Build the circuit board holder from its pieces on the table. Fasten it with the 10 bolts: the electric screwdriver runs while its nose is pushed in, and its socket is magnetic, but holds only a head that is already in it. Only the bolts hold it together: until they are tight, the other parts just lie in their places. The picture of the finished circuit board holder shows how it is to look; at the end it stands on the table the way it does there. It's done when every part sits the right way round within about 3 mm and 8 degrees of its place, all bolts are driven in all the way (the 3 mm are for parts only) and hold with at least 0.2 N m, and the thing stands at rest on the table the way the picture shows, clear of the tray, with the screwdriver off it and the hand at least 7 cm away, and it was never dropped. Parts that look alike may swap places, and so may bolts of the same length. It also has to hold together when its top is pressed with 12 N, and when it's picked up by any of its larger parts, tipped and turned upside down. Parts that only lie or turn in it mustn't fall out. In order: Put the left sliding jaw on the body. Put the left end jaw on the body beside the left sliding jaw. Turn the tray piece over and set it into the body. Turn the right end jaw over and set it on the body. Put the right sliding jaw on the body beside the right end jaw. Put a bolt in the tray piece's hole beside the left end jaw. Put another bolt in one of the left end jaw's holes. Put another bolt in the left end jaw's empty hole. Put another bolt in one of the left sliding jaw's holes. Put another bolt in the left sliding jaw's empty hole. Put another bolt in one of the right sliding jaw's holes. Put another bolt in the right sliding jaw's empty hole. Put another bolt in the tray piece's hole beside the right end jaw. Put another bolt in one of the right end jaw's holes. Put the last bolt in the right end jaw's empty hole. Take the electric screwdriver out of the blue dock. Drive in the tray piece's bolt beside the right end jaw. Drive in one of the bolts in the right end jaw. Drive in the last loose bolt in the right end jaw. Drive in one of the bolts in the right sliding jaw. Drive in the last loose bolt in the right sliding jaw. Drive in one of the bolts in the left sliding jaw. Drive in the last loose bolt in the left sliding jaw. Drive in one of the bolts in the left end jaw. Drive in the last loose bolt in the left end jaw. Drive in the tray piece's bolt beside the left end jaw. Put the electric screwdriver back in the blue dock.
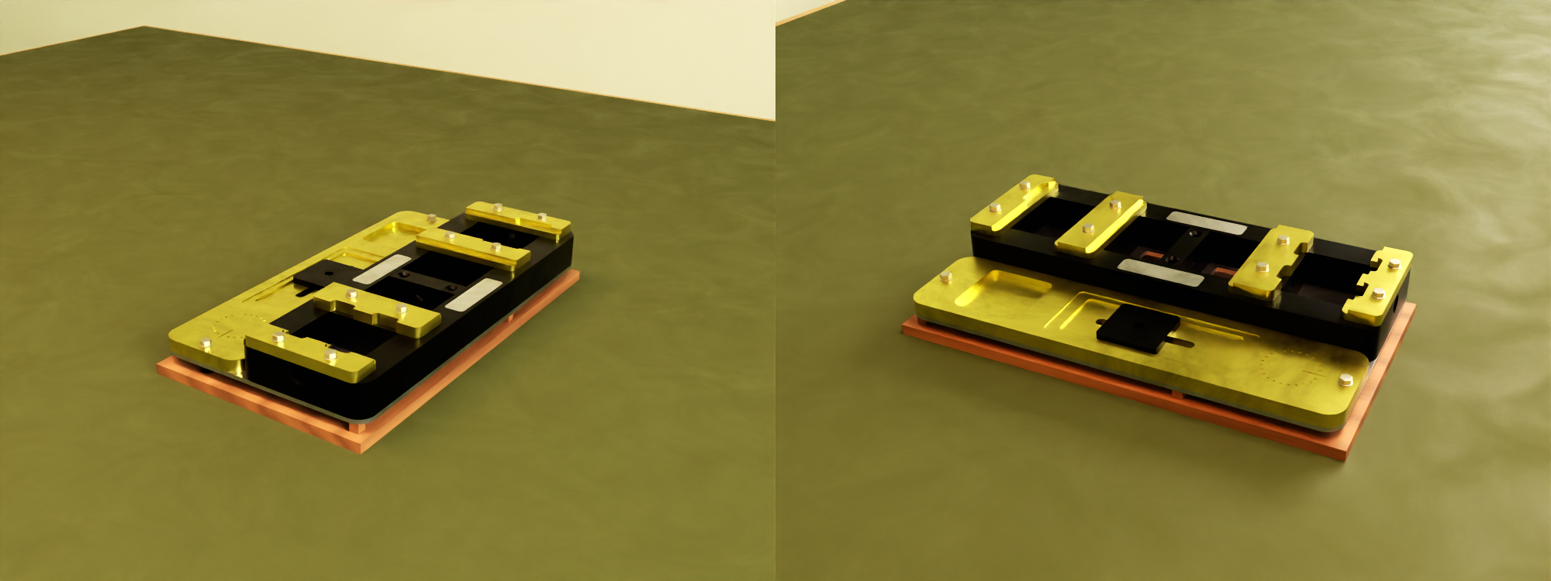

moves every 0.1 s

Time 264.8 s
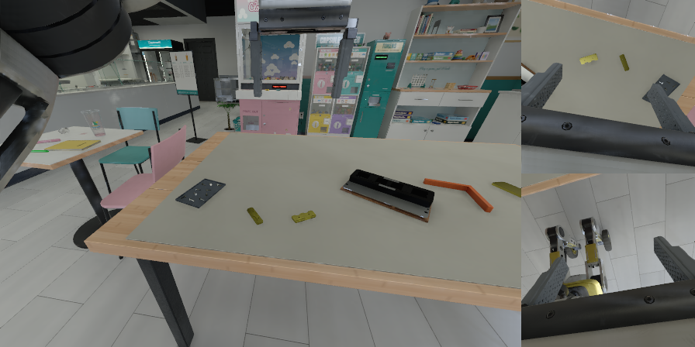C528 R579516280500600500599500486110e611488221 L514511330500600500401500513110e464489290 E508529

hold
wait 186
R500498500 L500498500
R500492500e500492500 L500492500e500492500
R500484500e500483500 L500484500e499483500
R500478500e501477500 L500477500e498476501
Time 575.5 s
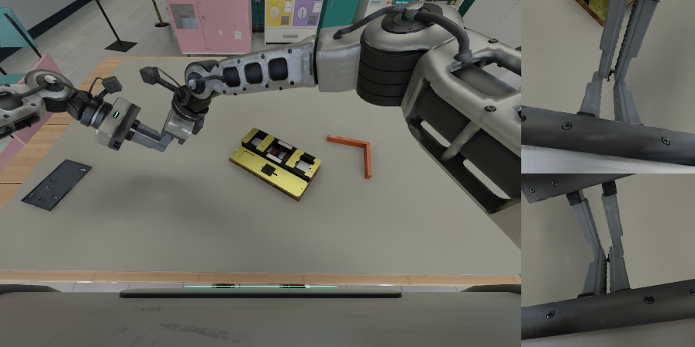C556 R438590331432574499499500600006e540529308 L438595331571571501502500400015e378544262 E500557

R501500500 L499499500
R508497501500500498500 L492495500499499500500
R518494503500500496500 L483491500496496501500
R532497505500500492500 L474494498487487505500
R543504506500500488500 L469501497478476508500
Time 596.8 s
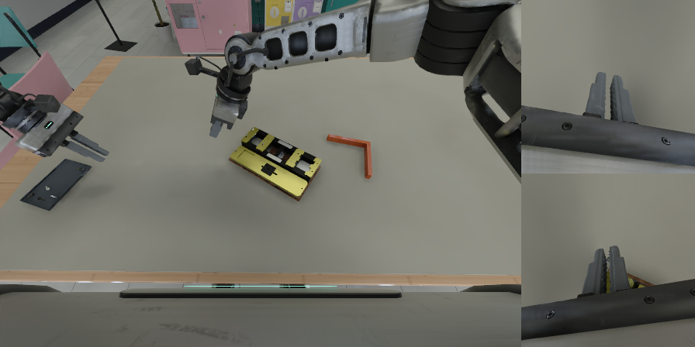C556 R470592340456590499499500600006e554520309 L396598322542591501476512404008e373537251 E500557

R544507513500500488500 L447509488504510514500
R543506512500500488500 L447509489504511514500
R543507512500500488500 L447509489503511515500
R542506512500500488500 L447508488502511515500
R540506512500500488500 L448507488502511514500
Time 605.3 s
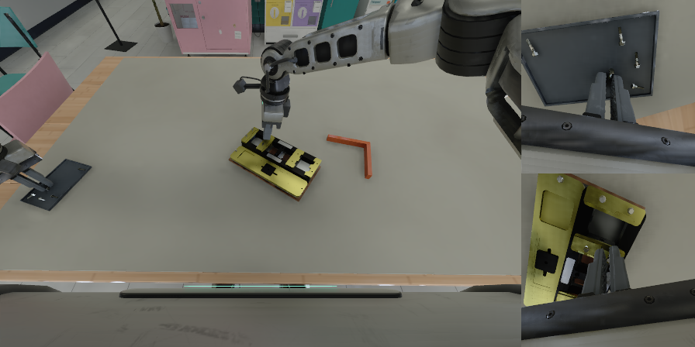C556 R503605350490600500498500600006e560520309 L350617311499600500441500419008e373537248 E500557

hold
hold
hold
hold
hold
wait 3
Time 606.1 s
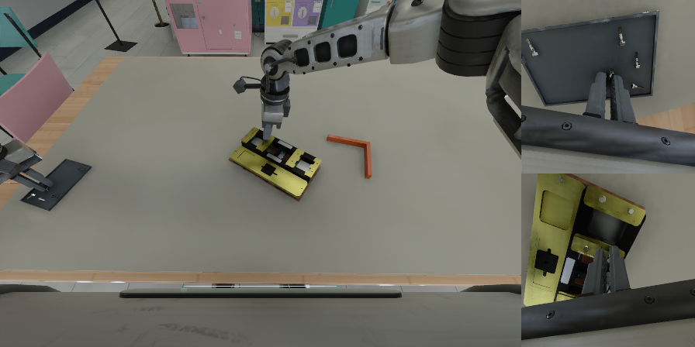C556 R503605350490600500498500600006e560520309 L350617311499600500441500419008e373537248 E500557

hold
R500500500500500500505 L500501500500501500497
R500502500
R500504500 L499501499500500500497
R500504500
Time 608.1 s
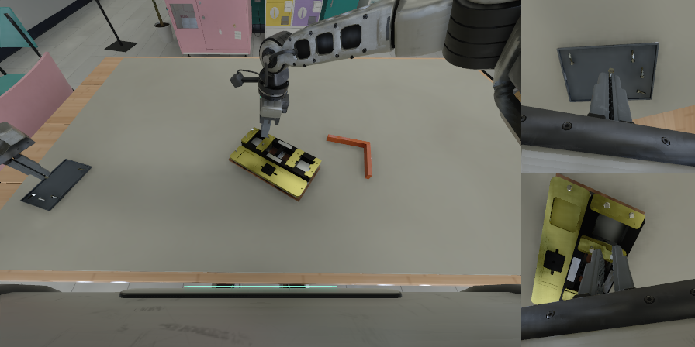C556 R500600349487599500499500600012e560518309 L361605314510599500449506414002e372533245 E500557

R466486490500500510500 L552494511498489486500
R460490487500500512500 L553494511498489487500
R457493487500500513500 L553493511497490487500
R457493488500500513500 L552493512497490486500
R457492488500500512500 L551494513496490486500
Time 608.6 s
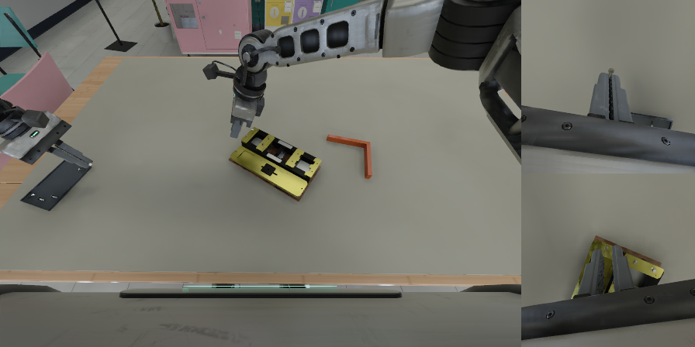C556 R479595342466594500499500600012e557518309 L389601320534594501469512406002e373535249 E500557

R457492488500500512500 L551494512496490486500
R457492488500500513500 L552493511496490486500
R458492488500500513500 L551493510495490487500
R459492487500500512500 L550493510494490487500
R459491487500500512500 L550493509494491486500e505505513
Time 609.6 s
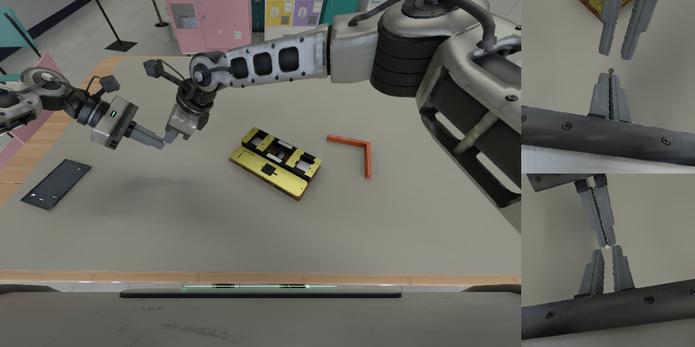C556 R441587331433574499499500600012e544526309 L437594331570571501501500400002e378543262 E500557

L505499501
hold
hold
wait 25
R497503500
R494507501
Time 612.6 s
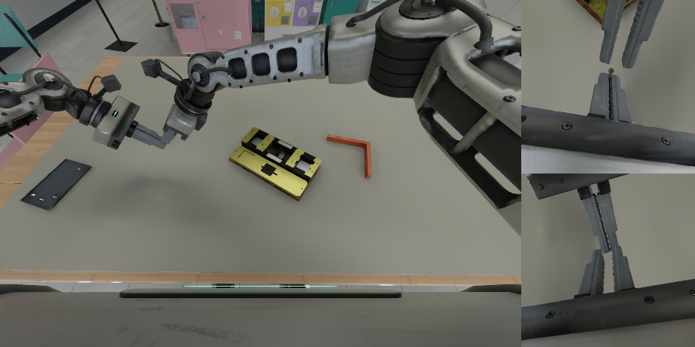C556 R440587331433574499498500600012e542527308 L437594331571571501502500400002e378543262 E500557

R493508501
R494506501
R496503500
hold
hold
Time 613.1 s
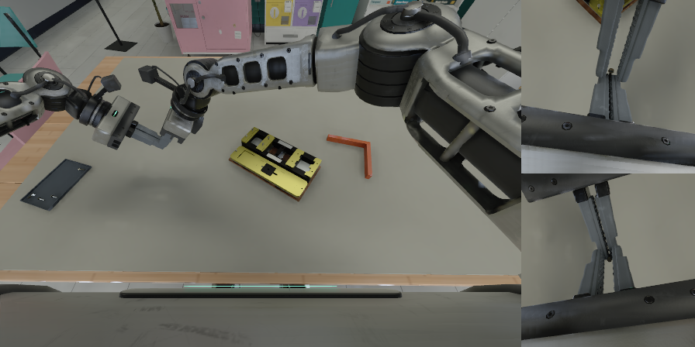C556 R438590331433574499498500600012e540529308 L437594331571571501502500400002e378543262 E500557

R500500500500500500488
hold
R500500500
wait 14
L500500500500500500514
L500500500500500500507
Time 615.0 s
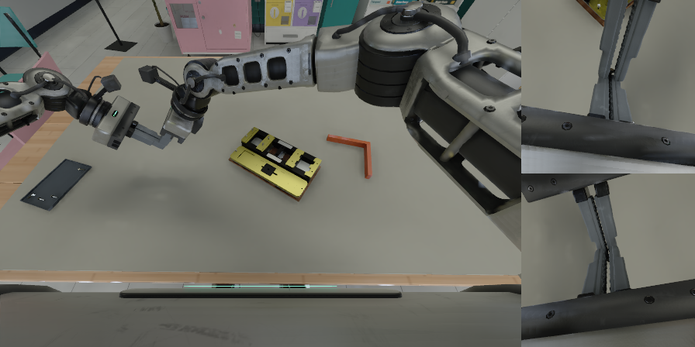C556 R438590331433574499498500600006e540529308 L437594331571571501502500400007e378543262 E500557

hold
hold
R502499500 L497499499499499500500
R509495501 L490494498497497500500
R519494501500500498500 L480491496493493501500
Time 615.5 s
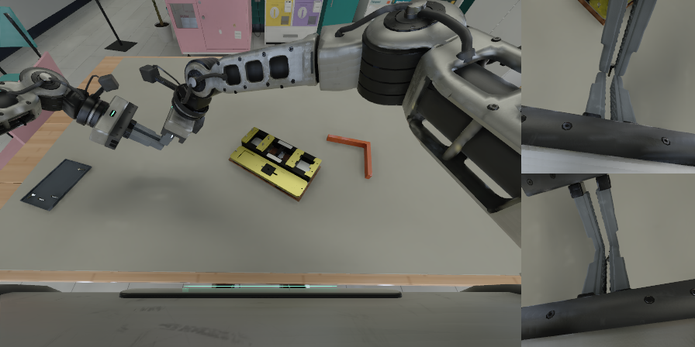C556 R439589331433574499499500600006e541528308 L436593331571571501504498400008e378543261 E500557

R530498499500500494500 L471496492482482504500
R538503497500500491500 L466503488472472506500
R544505498500500490500 L463506485469467507500
R546505499500500490500 L462507485470466507500
R547506499500500490500 L462509485470465507500
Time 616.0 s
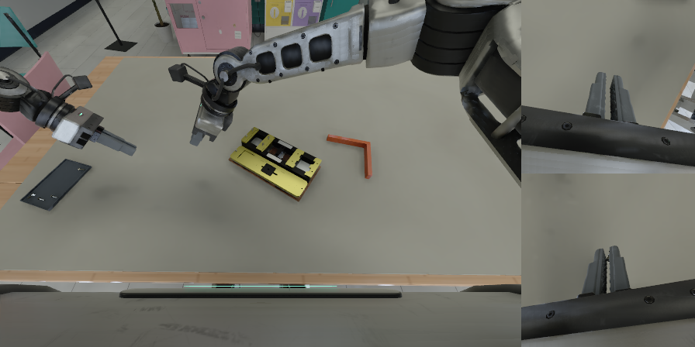C556 R460590331444583500499500600006e554519309 L417594324563577500551459424008e374538254 E500557

R547507498499500489500 L462509486471465508500
R546507497499500489500 L462509486472464508500
R546507497500500489500 L461508486473463508500
R547507498500499489500 L460508486474463508500
R547506499500499490500 L461507486475462509500
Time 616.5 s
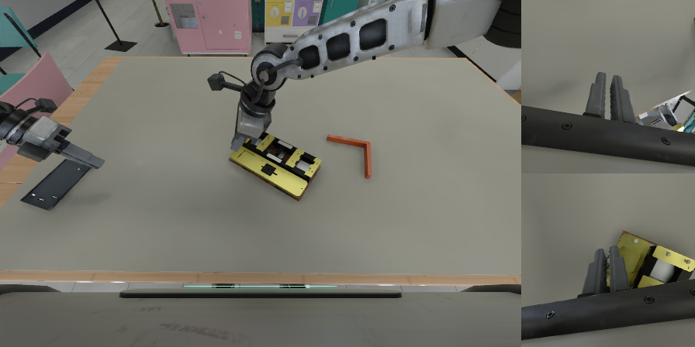C556 R485594330462592500499500600006e567511307 L397598316553585497585447499008e373535248 E500557

R547506500499500490500 L462508486476461509500
R547505500500500489500 L462509486477461509500
R548506499500500489500 L461509485478460509500
R546506498500500489500 L461508485479460509500
R541506497500500490500 L461506486480460509500
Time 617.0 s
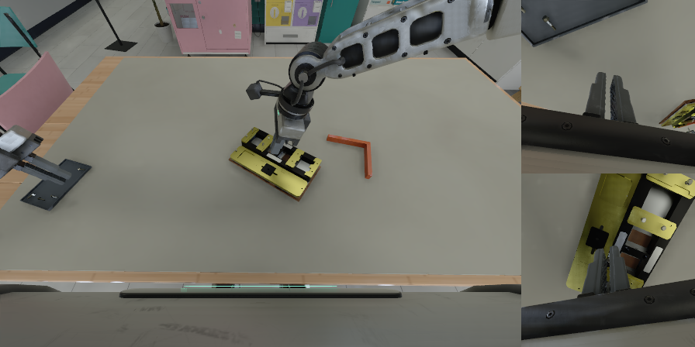C556 R511597330480598500499500600006e578506303 L376603308542591495561475575008e372533244 E500557

R533506497500500491500 L464506488482462509500
R521509499500500494500 L471506490486469508500
R510512500500500496500 L480504492491479505500
R503510500 L490502496496490503500
R500505500
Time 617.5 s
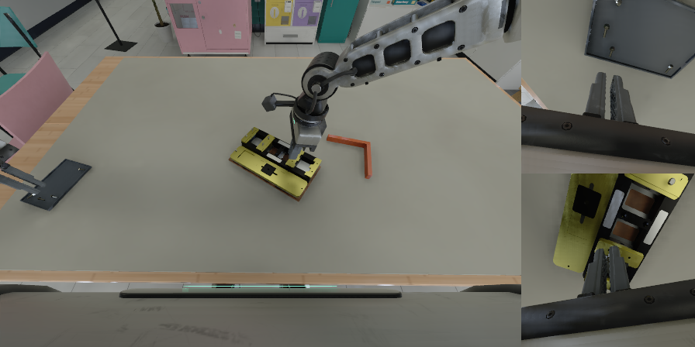C556 R521602329490599500499500600006e579506303 L363605303535593494520499598008e372533243 E500557

hold
R500501500 L500500500500500500500
hold
hold
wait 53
L500503500
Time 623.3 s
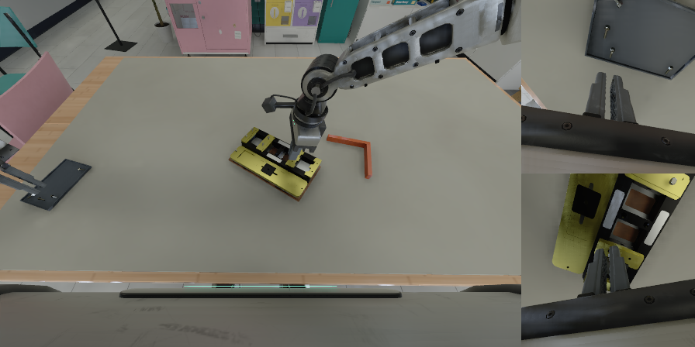C556 R521602329490599500499500600006e579506303 L363605303535594493520500598008e372533243 E500557

R499503500 L501511500
R499504499 L501516499500501499500
R499504499 L500516499
R499503500 L499514500
R499503500 L500512500
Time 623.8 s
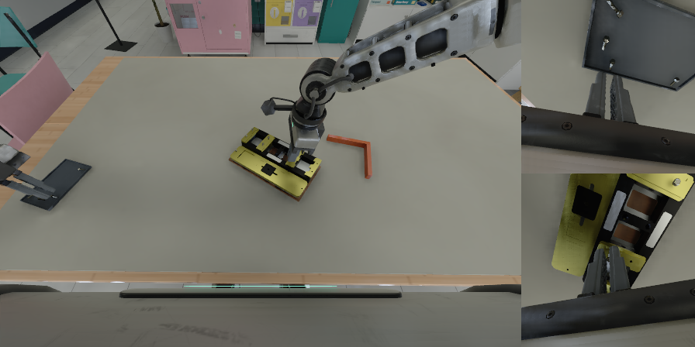C556 R520604329490599500499500600006e578507303 L363612303535593493521499598008e372535246 E500557

R500502500 L501509500
R500501500 L500507500
R501501500 L500505500
L500504500
R501501500 L501503500
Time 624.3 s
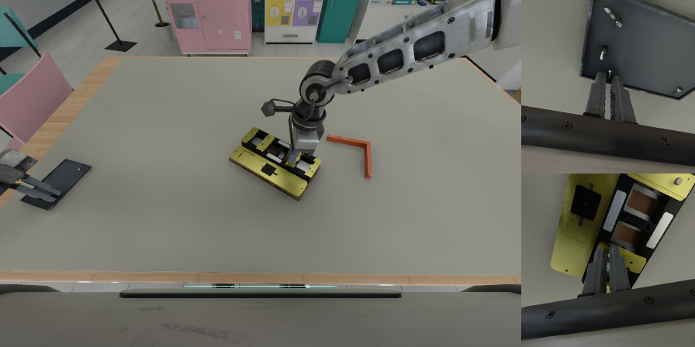C556 R520605329490599500499500600006e578507303 L363616303535593493520499598008e372537246 E500557

R499501501 L500502501
R499501500 L500502501
hold
R500501499
R500501500
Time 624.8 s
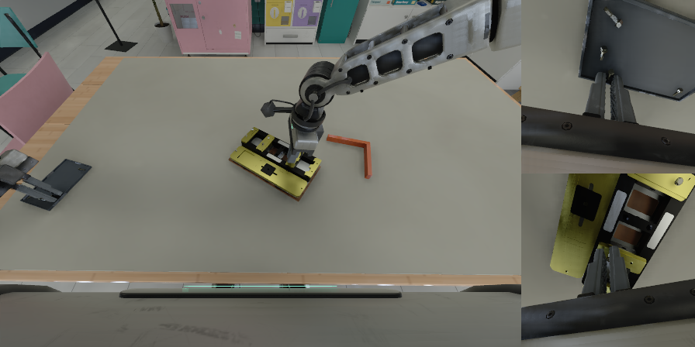C556 R520605329490599500499500600006e578508304 L363616303535593493520500598008e372537247 E500557

R500501501
hold
hold
hold
hold
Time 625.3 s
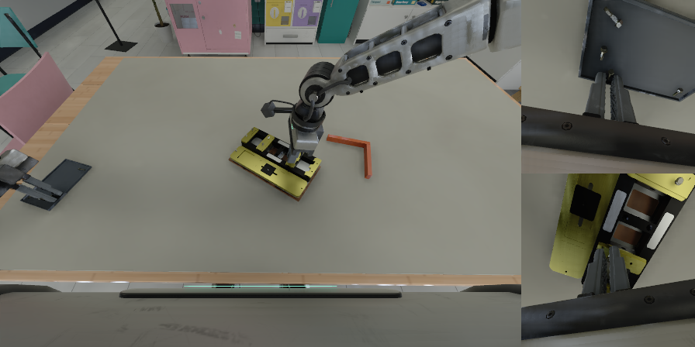C556 R520605329490599500499500600006e578508304 L363616303535593493520500598008e372537247 E500557

hold
hold
hold
hold
hold
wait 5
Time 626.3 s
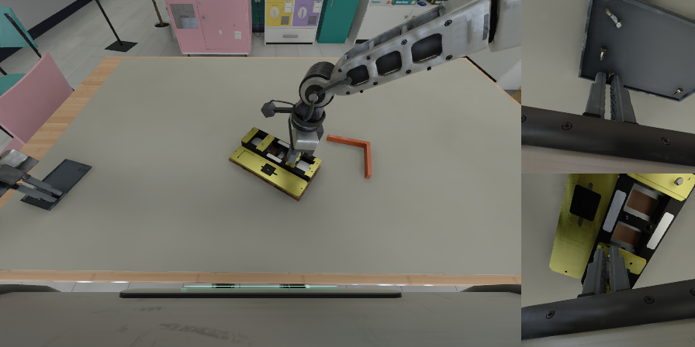C556 R520605329490599500499500600006e578508304 L363616303535593493520500598008e372537247 E500557

hold
hold
hold
hold
hold
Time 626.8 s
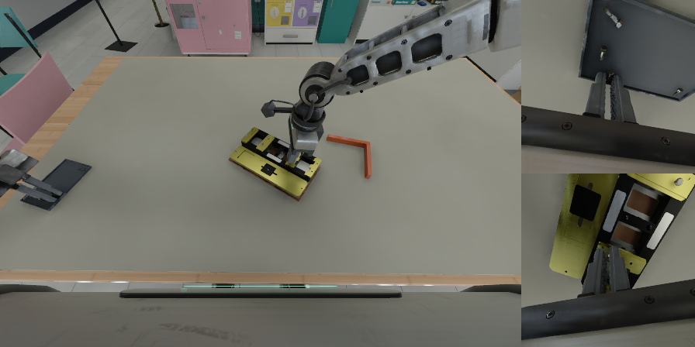C556 R520605329490599500499500600006e578508304 L363616303535593493520500598008e372537247 E500557

hold
hold
hold
hold
hold
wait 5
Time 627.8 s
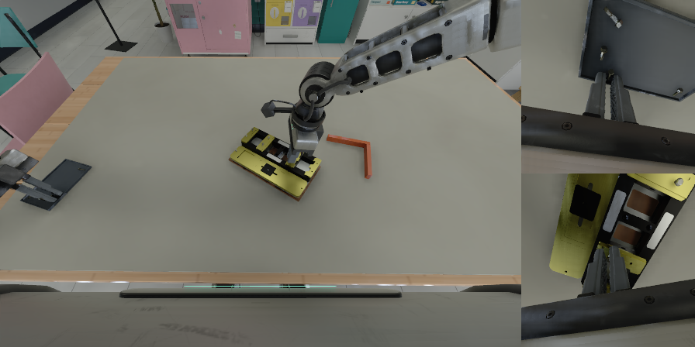C556 R520605329490599500499500600006e578508304 L363616303535593493520500598008e372537247 E500557

hold
hold
hold
hold
hold
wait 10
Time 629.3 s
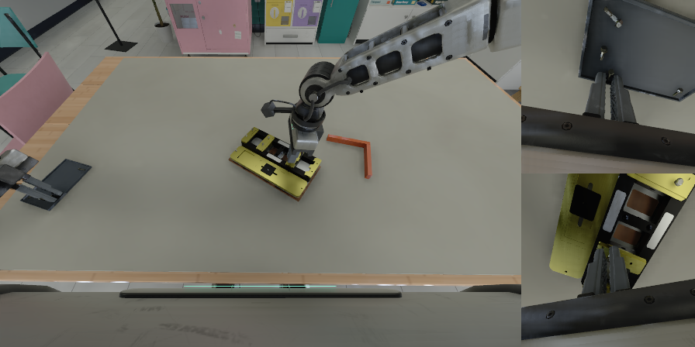C556 R520605329490599500499500600006e578508304 L363616303535593493520500598008e372537247 E500557

hold
hold
hold
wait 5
R500501500500500500505 L500502500500500500497
R500502500
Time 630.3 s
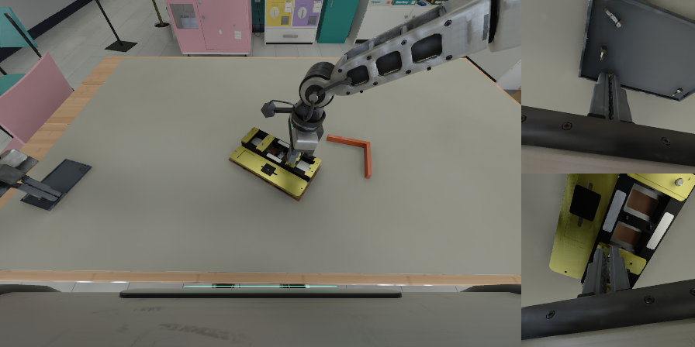C556 R520605329490599500499500600006e578508304 L363616303535593493520500598002e372537247 E500557

R500504500 L500502500500501500497
hold
R500502500
L500502501500500500505
R500501500499500499514
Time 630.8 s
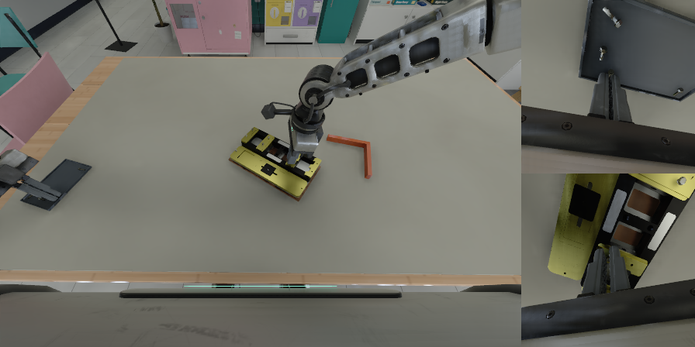C556 R520606329490599500499500600006e578509304 L363616303535593492521500598002e373537247 E500557

R499501500499500499506
R499500500500500500500
R499500500500500500495
R500500500
R500500500500500500500
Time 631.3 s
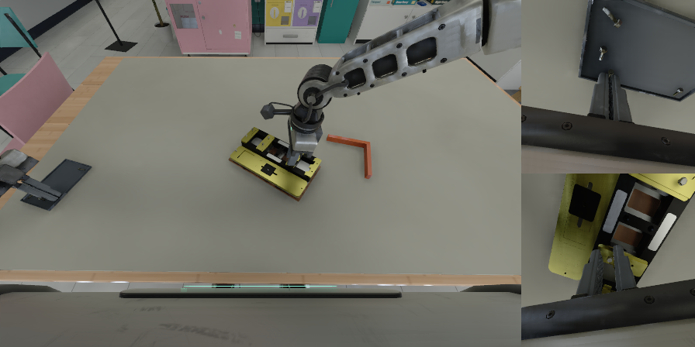C556 R520607329490600499499501600015e577509304 L363616303535593492521500598002e373537247 E500557

R500500500500500500497
hold
L500501500
L500492500
R500499500 L501481501
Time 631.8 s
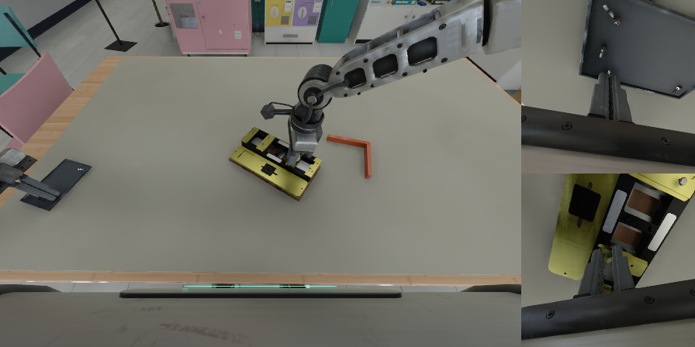C556 R520606329491600499499501600012e578509304 L363614303535593493521500598002e373536246 E500557

R500492500 L508473503503506499500
R497484501500500501500 L517473506507515496500
R485481501500500504500 L526479510512526494500
R471483502500500507500 L533487512515535492500
R460488502500500509500 L537493514518539491500
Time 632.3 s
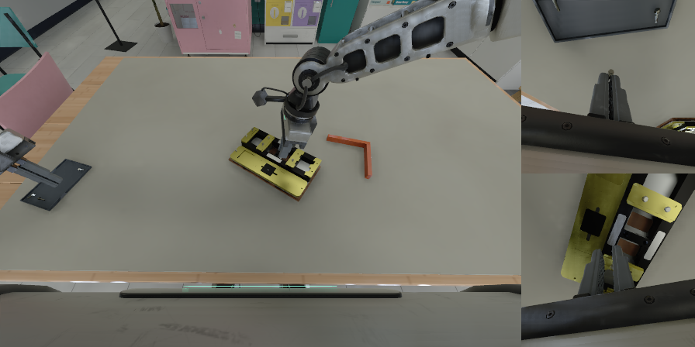C556 R512599330483599499499500600012e577506303 L375603307541591494559479578002e372533244 E500557

R456491501500500510500 L539495515520539490500e501499507
R455492500500500511500 L539495514521538490500
R455492501500500511500 L539494514522538491500
R455494501500500511500 L539496513522537492500
R454493501500500511500 L538496513523537492500
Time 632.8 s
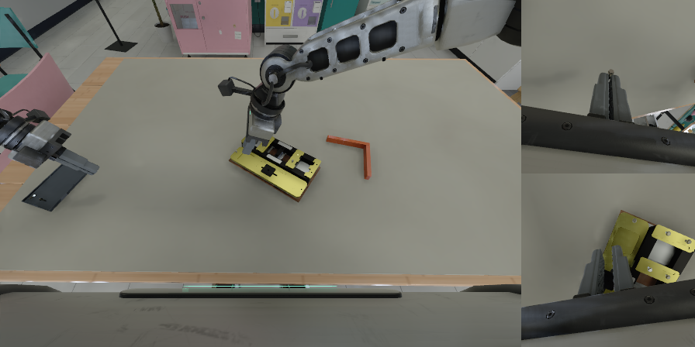C556 R487596329465593499499501600012e568511307 L396601315552586497585449508002e372535247 E500557

R453492502501500511500 L539495514524536491500
R453492502501500511500 L540494514525536491500
R454493502500500511500 L540494514527535492500
R454494503500500511500 L540495513528534493500e503504512
R454494503500500511500 L539494514528534493500
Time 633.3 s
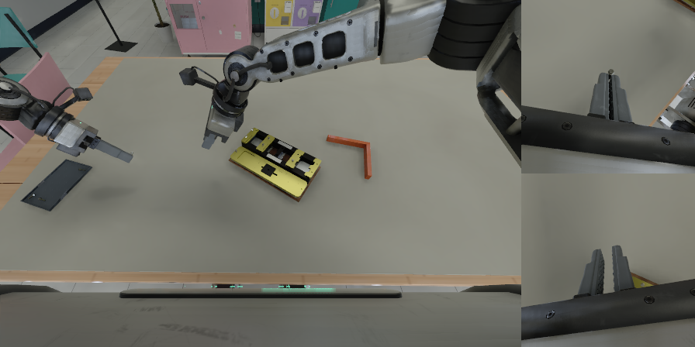C556 R462591330447585499498500600012e556517309 L418597323562579499557455432002e374537253 E500557

R455493502500500511500 L538493514528534493500
R457493501500500510500 L538494514529532493500
R461494501500500509500 L537495514529530493500
R470495501501500507500 L530496512524525494500
R480496501501501505500 L521497509518518496500
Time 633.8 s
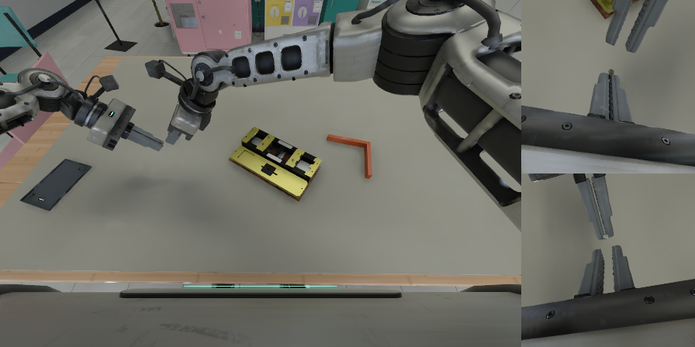C556 R442588331434575499498500600012e544525309 L436594330570571501507494400002e378542261 E500557

R489497500 L511498505511510498500
R496499500500500502500
hold
R501500501500500500500 L500501500
hold
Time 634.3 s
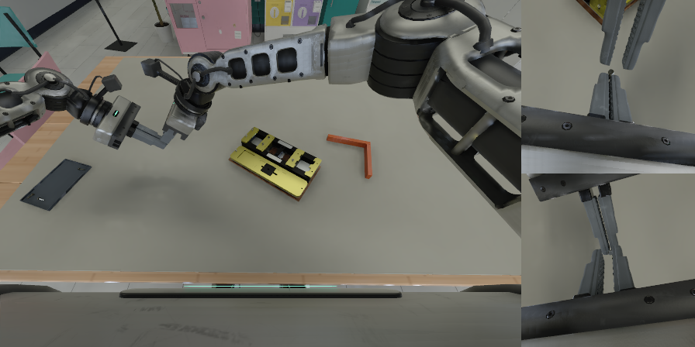C556 R440587331433574499498500600012e543527308 L438594331571571501502500400002e378543262 E500557

hold
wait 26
R499501500
R497504501
R494507501
R493507501
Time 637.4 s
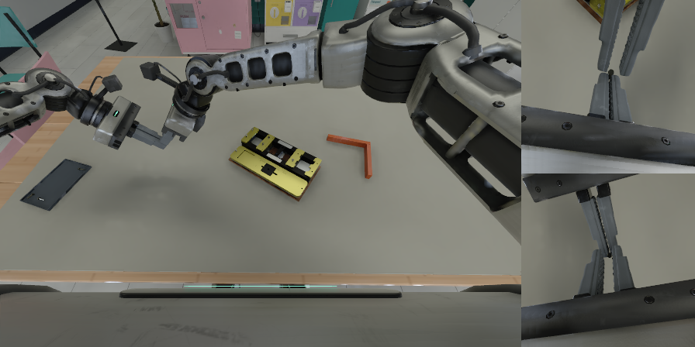C556 R439589331433574499498500600012e541528308 L438594331571571501502500400002e378543262 E500557

R494505501
hold
R499501500
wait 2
R500500500500500500488
hold
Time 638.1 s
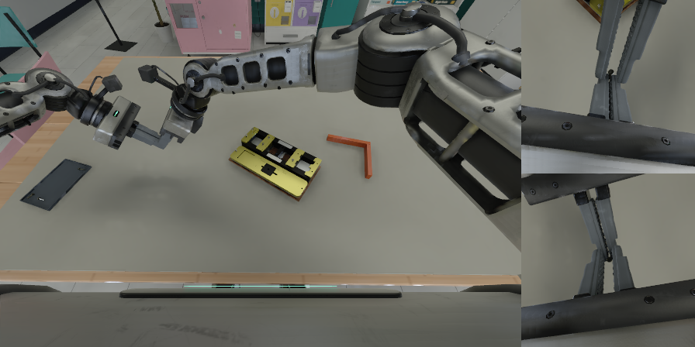C556 R437590331433574499498500600008e539529308 L438594331571571501502500400002e378543262 E500557

hold
hold
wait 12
L500500500500500500514
L500500500500500500507
hold
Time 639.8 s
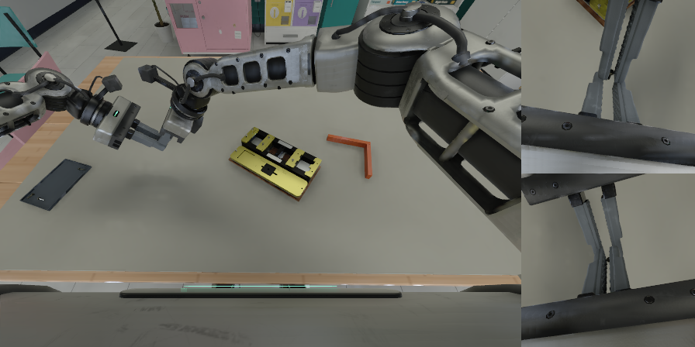C556 R437590331433574499498500600006e539529308 L438594331571571501502500400008e378543262 E500557

hold
R502499500 L498498500
R509496500 L490494498498498500500
R518494501500500499500 L481492496494494502500
R528497501500500498500 L472497492485484506500
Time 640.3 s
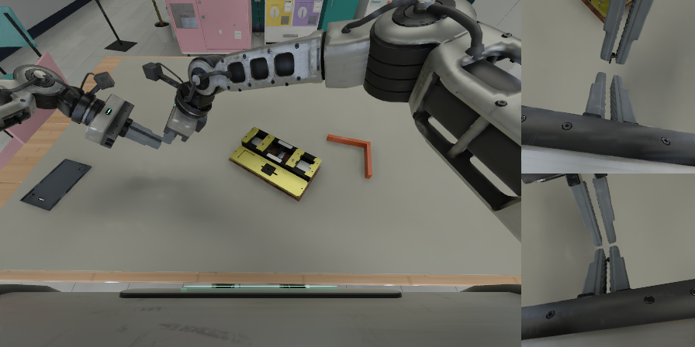C556 R441589331433574499499500600006e543527308 L433592330570572501506496400008e377542261 E500557

R536502501500500497500 L466504488478475509500
R541505502500500496500 L463507486475470511500
R543505502500500496500 L462507486475468511500
R544505502499499496500 L462508486477467511500
R545505502499499496500 L463509486478466511500
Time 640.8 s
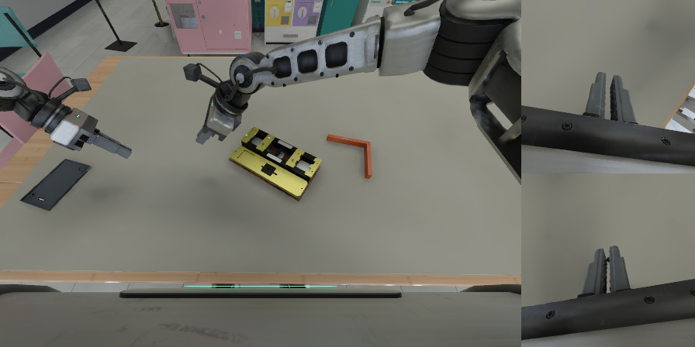C556 R463590333438578499499500600006e561523309 L414595323555584502558463428008e374536252 E500557

R545506501500500496500 L463509486479465511500
R544506501500500496500 L461508486481464511500
R544504501500500496500 L461507485483464511500
R544503501500500496500 L461507485484463511500
R544503501500500496500 L461507485485462511500
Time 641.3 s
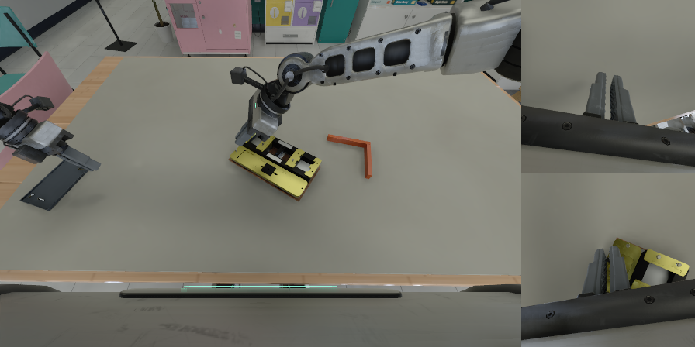C556 R487593334443582499499500600006e579520306 L393600315537593501593464495008e372532244 E500557

R544504502499500496500 L461507485487462511500
R544505502499500496500 L461507486489461511500
R544504502500500496500 L461507486490461511500
R545504503500500496500 L460506486492460510500
R544505503500500496500 L460506486494460510500
